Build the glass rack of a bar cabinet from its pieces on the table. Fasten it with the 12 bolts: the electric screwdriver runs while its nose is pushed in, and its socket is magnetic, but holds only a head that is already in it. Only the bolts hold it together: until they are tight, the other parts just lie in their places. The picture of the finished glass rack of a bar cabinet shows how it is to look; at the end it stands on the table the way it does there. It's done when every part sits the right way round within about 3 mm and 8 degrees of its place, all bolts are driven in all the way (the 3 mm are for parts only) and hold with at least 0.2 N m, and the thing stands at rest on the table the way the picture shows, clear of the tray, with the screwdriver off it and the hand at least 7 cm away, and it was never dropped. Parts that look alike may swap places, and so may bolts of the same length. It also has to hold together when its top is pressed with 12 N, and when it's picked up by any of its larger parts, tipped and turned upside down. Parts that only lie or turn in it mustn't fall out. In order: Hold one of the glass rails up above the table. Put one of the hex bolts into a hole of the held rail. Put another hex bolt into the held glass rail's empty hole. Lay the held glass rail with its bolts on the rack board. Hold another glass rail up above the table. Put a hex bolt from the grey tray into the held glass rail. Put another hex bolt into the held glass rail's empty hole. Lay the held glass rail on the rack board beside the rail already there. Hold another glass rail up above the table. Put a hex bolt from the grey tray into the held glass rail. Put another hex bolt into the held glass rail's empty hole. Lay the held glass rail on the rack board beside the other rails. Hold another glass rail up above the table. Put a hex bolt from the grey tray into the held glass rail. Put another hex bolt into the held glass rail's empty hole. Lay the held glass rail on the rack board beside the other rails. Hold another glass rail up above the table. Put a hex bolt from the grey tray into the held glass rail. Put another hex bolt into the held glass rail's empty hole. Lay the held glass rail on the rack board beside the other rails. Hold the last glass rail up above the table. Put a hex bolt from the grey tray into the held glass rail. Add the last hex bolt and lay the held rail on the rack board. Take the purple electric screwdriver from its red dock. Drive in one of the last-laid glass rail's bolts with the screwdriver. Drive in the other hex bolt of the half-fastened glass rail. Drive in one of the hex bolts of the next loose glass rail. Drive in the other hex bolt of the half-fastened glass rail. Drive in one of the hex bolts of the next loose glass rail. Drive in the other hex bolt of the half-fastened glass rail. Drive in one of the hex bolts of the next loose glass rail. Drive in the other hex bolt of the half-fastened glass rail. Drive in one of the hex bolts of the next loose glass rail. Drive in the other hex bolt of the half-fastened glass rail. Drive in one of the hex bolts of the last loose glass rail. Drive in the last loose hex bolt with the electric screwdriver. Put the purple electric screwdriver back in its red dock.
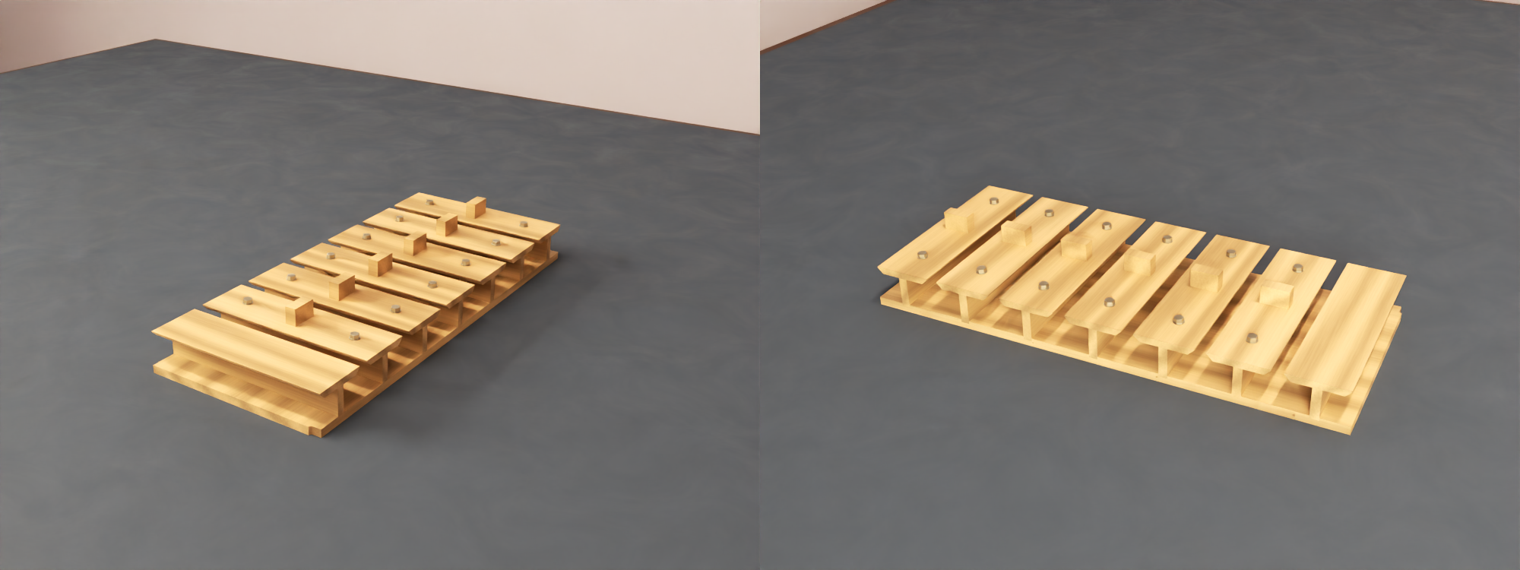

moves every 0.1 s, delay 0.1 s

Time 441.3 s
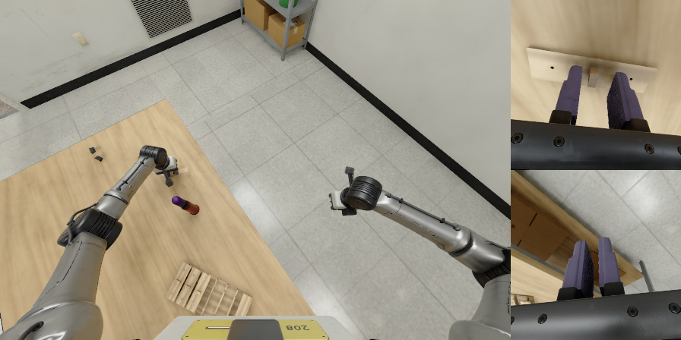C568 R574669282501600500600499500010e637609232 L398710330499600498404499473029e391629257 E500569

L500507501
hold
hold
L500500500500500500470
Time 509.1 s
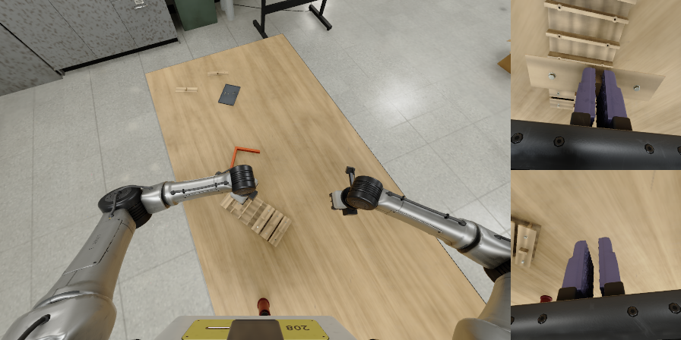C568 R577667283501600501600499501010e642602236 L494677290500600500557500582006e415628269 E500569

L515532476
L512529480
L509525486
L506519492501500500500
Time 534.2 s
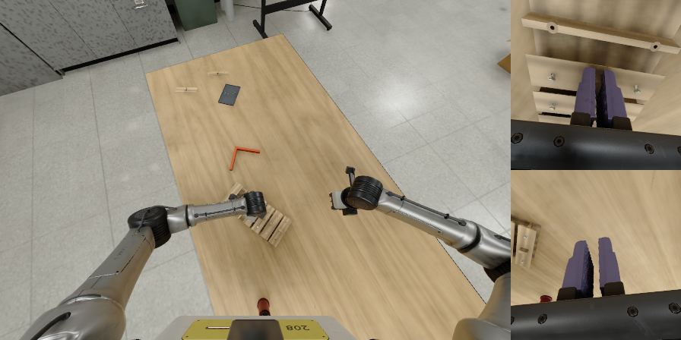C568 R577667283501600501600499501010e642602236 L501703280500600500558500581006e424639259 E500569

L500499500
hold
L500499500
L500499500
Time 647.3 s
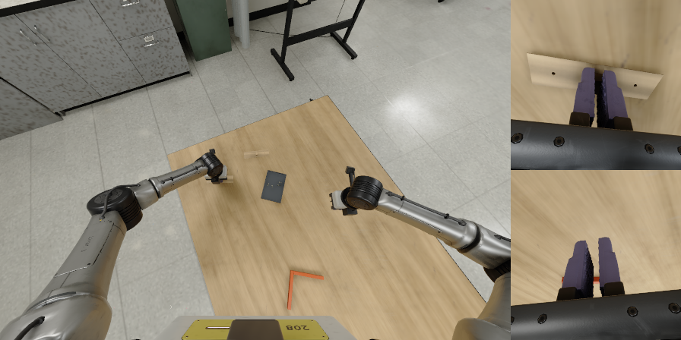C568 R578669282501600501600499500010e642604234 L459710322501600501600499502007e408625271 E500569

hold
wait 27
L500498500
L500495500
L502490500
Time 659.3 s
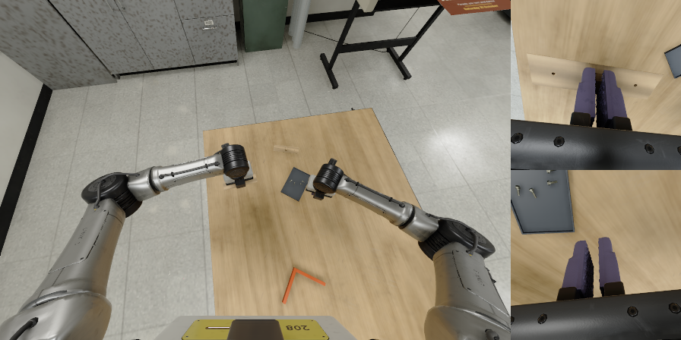C568 R557681307514599504592489461010e615621257 L483661308500600500596500527006e406614281 E500569

R473531534506520494500
R474530533506520495500
R475528530506518495500e455515519
R480525524505514496500
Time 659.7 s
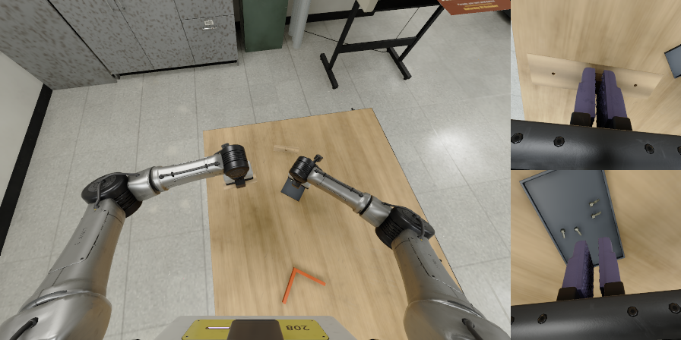C568 R546694321523597506576486436010e595630265 L483661308500600500596500527006e406614281 E500569

R485522519505510497500
R492516511503507499500
R496511504502503500500
R499505501501501500500
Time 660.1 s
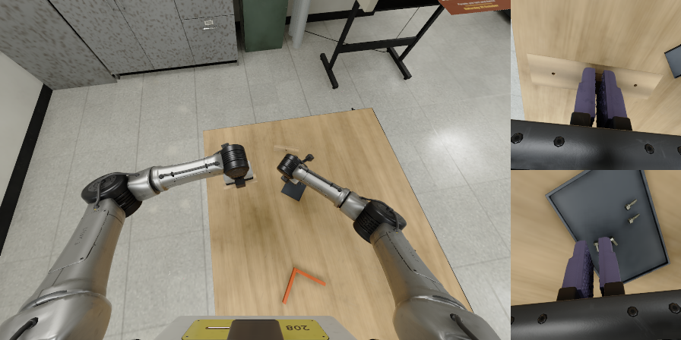C568 R541701326526596508568487428010e586632268 L483661308500600500596500527006e406614281 E500569

R500502500
hold
hold
hold
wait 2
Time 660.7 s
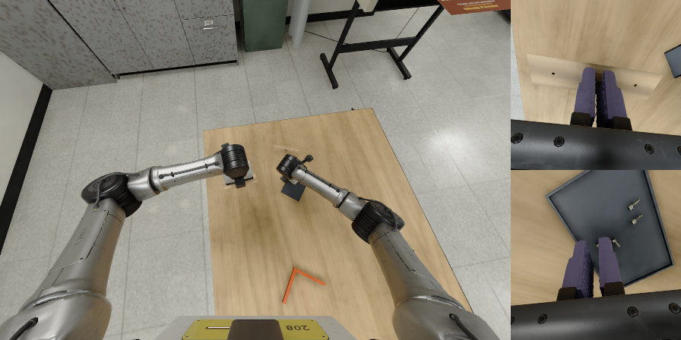C568 R541702326526596508568488428010e585633268 L483661308500600500596500527006e406614281 E500569

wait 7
R502502501
R505505503500499499500
R507507505500498499500
R507507505500498500500
R505507504500498500500
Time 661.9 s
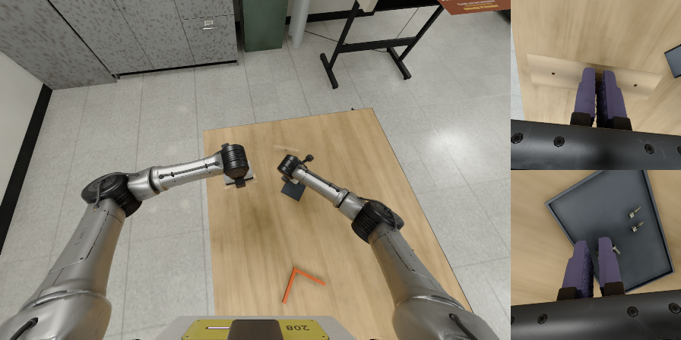C568 R544704327527596508569487429010e585633268 L483661308500600500596500527006e406614281 E500569

R503506502
R500505500
R500504500
hold
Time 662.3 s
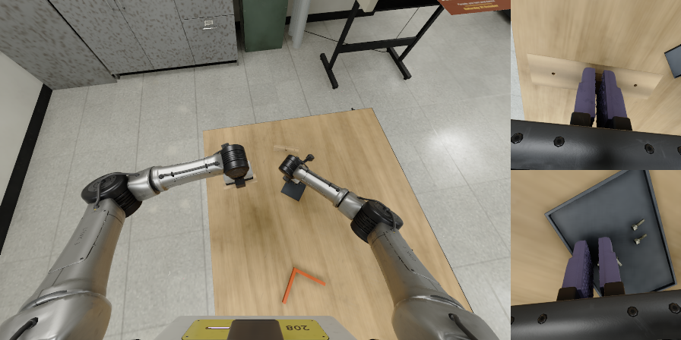C568 R545706328527596509570487430010e584633268 L483661308500600500596500527006e406614281 E500569

R500501500501500500496
hold
R500501499500500500500
hold
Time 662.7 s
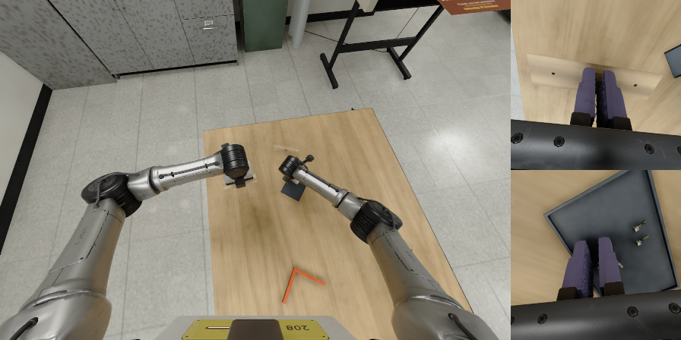C568 R545707328527596510570488430010e584633268 L483661308500600500596500527006e406614281 E500569

R500500500
hold
hold
R500497500
R500493500
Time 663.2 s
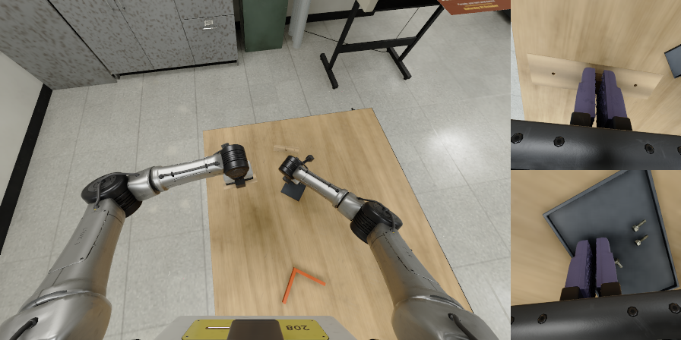C568 R545707328527596509570487430006e585633268 L483661308500600500596500527006e406614281 E500569

R500492500
hold
hold
hold
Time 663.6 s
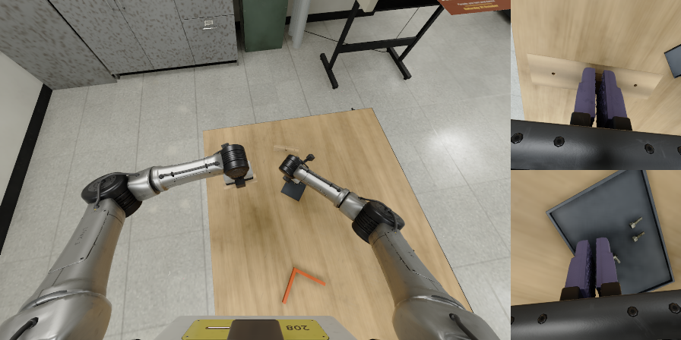C568 R544704328527596509570487430006e585633268 L483661308500600500596500527006e406614281 E500569

hold
Re478528471
hold
hold
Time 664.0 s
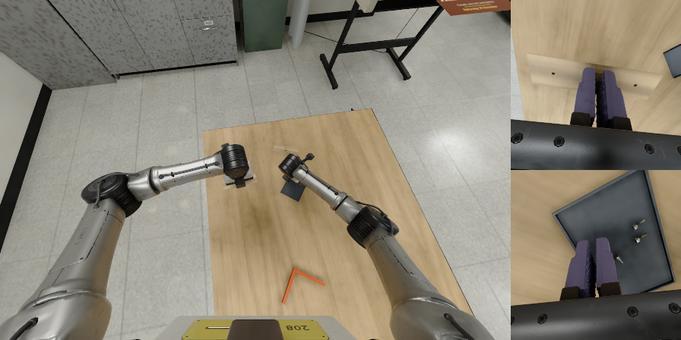C568 R545707327526596509569487429006e581641259 L484663308500600500597500526006e406616282 E500569

R502500500
hold
hold
hold
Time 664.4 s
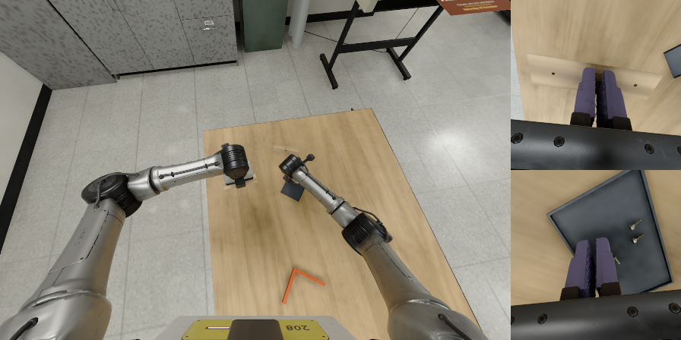C568 R546706327527596509569487429006e580642259 L484663308500600500597500526006e406616282 E500569

hold
hold
hold
hold
hold
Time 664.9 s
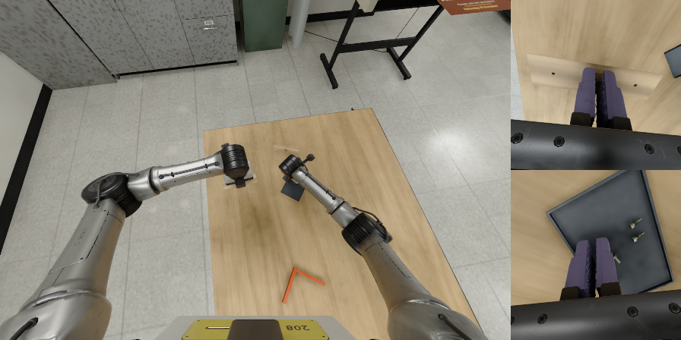C568 R545704328527596509570487430006e580640260 L483661308500600500596500527006e406614281 E500569

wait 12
R499498500500499501500
R496496499502497503500
R491491496505494507500
R484485491508489511500
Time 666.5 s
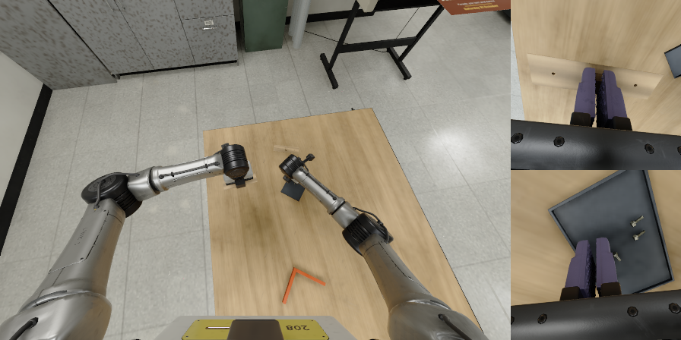C568 R543703328523597512573491432006e583640258 L483661308500600500596500527006e406614281 E500569

R477478487512484514500
R470472485518479517500
R466468484523476517500
R465467483527476515500
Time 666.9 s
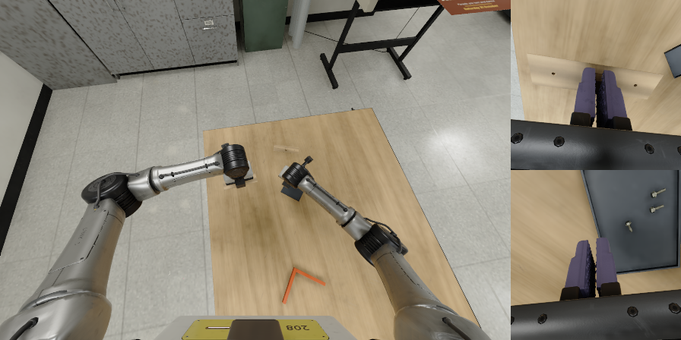C568 R533693322496594535586520454006e594641248 L483661308500600500596500527006e406614281 E500569

R465466482531477510500
R465466480535480506500e513504469
R466465479537483501500
R466465479539486497500
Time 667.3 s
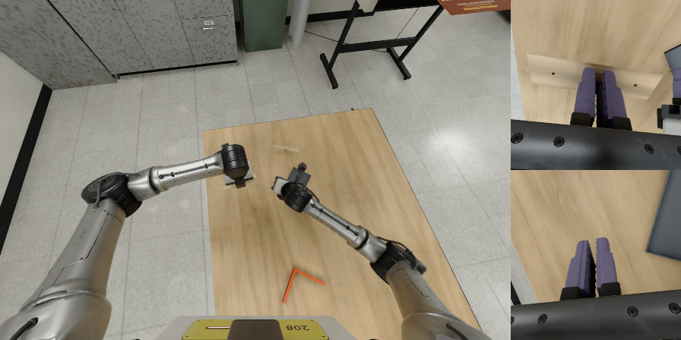C568 R519679314470568567590543497006e599643235 L483661308500600500596500527006e406614281 E500569

R467465481540490493500
R468465482541494490500e465523450
R471467485539498489500e454523445
R474472489534501489500
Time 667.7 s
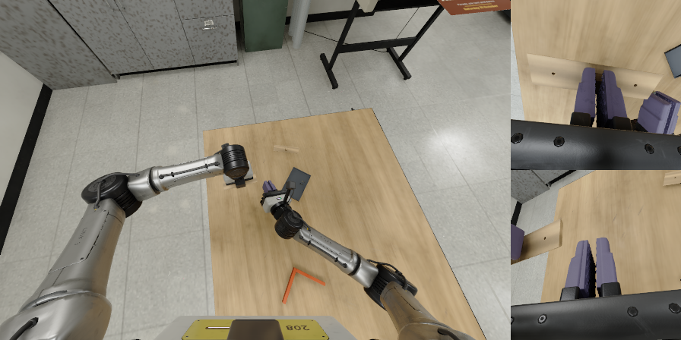C568 R506664306465526590592524530006e587652216 L483661308500600500596500527006e406614281 E500569

R477477496528502490500e458511474
R480483506521503492500
R485490513513502495500e475505504
R488495517506501498500
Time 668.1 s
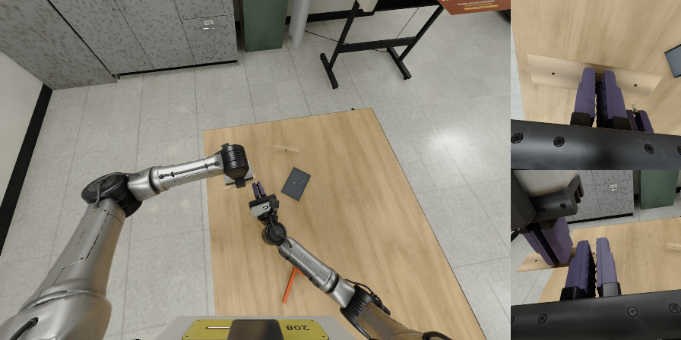C568 R497655305468498595595502532006e575655209 L483661308500600500596500527006e406614281 E500569

R492498516
R495499512
R498500507
hold
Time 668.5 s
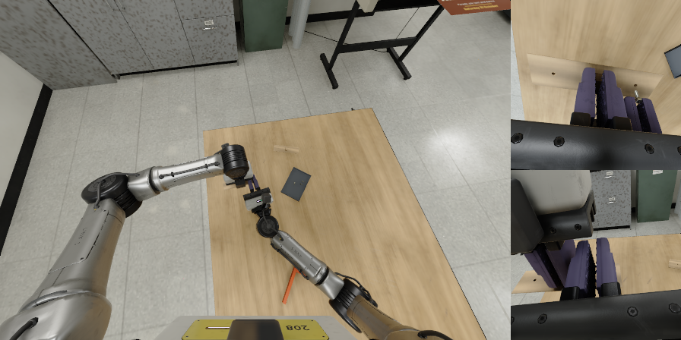C568 R493654311469493595595499531006e569656214 L483661308500600500596500527006e406614281 E500569

R500500500
hold
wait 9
R500501500
R500502499
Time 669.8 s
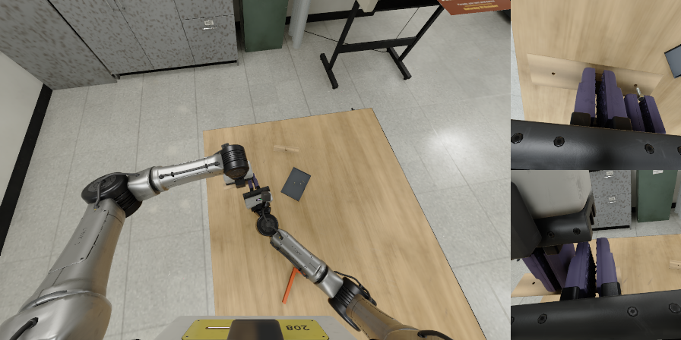C568 R493654312469493595595499531006e569656214 L483661308500600500596500527006e406614281 E500569

R500503499
hold
R501502499
hold
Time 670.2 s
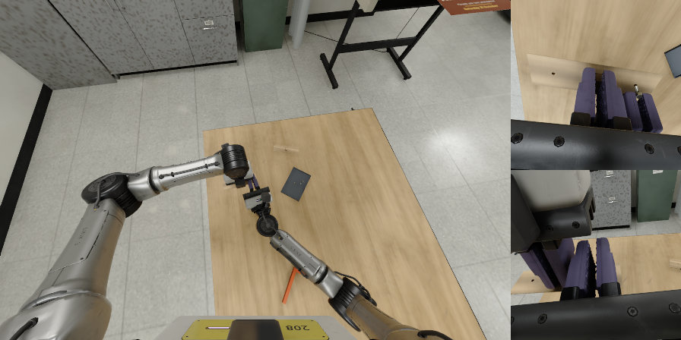C568 R493655311469493595595499531006e569656214 L483661308500600500596500527006e406614281 E500569

hold
hold
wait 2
Re494501494
hold
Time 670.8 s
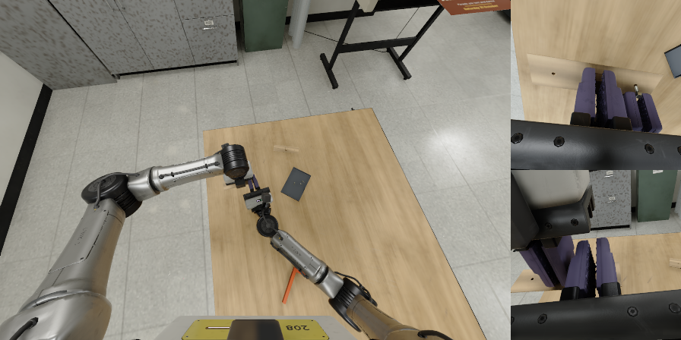C568 R493655311469493595595499531006e569656213 L483661308500600500596500527006e406614281 E500569

hold
hold
hold
R500501500
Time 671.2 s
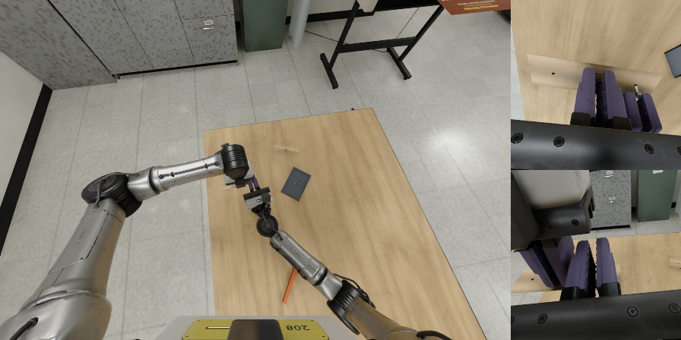C568 R493655311469493595595499531006e568656212 L483661308500600500596500527006e406614281 E500569

hold
hold
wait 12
R500501500
R500502500
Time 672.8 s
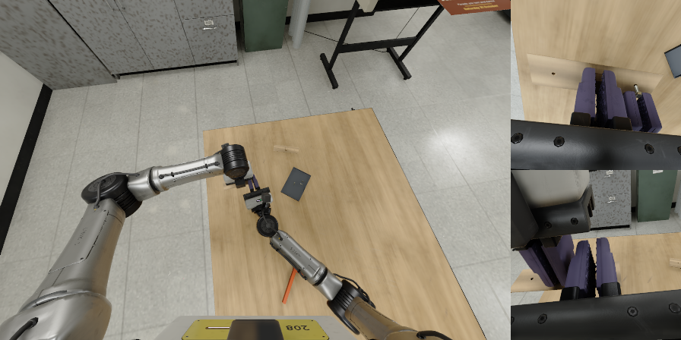C568 R493655311469493595595499531006e568656212 L483661308500600500596500527006e406614281 E500569

R500503500
hold
hold
hold
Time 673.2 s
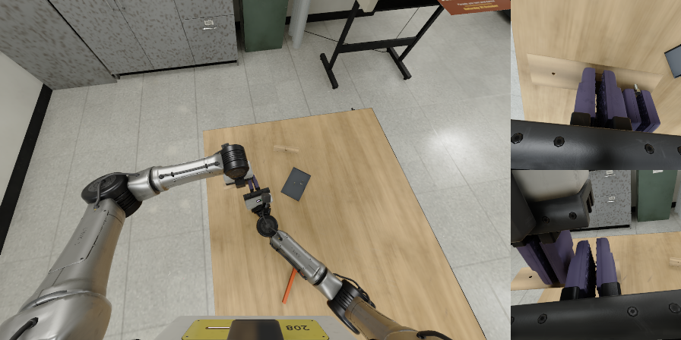C568 R493656311469493595595499531006e568656212 L483661308500600500596500527006e406614281 E500569

hold
hold
Re497500497
hold
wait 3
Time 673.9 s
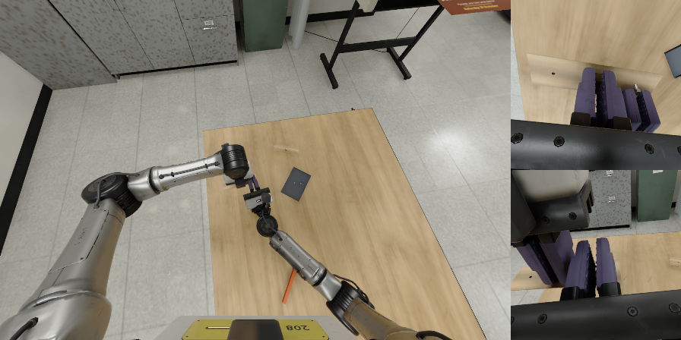C568 R493656311469493595595499531006e567656212 L483661308500600500596500527006e406614281 E500569

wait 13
R500501500
R500503501500500500505
hold
hold
